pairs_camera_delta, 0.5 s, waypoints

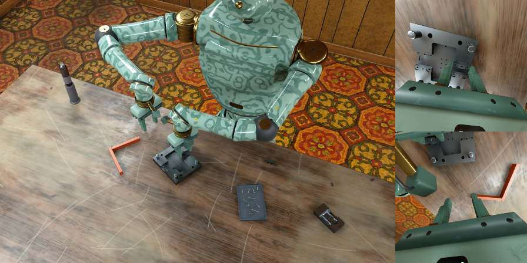R -186 -30 1524, 2 63 77, -70 56 -44, 47. L -52 78 1543, 2 63 77, 77 -50 39, 38. Base. Camera 1279, -2 -63 -77

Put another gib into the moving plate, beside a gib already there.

L: position x=-1 y=+1 z=+5 grip=-38
